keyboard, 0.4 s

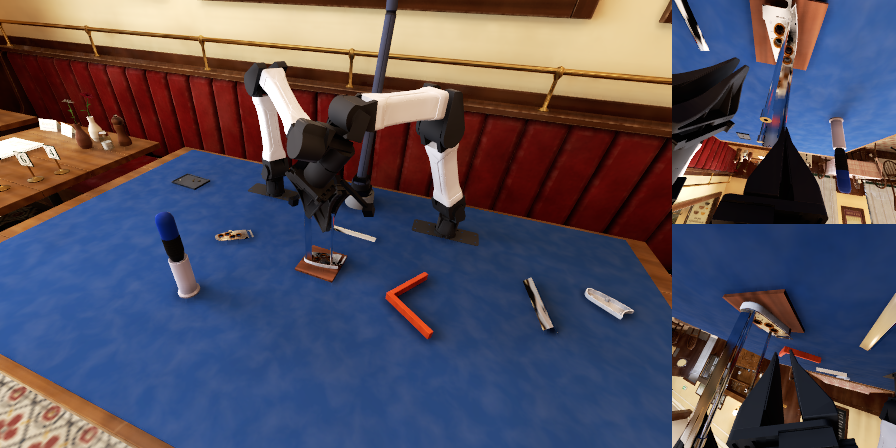R -10 487 664, 37 67 -64, 55 40 73, 15. L -45 395 589, -51 82 26, -44 1 -90, 0. Camera 560, 2 58 81, 100 -4 0

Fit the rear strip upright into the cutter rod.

L> f2
